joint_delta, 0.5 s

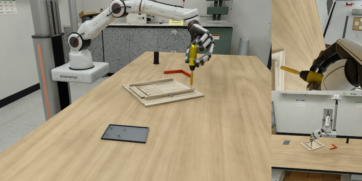R joints 3 50 52 -81 76 -1, 808 -257 929, -34 -71 -62, 93 -37 -8, 25, tips 22 41 177, 34 90 179, 9 85 178, -14 61 79, -32 60 72. Torso joints 380. Base. Camera 857 -1341 1167, -28 90 -34, 96 29 -1

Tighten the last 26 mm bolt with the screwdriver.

R496526470481533498485t499514497i498492498m500496498r500500500l501500500 B500500500
